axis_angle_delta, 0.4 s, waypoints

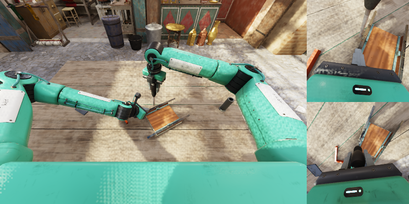R 564 -3 204, -1 0 -100, -50 -86 0, 37. L 520 42 53, 50 -51 -70, -71 -70 0, 0. Base. Head 0 52. Camera 129 1 640, 61 0 -79, 0 -100 0

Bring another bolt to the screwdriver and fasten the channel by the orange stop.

right position: -0.1 0.0 -0.8; gripper: 2.8
left position: 0.0 0.1 -0.7; rotation: 0.68 0.72 0.14 0.7
base: 0.0 0.0 0.0
head: 0.1 0.0
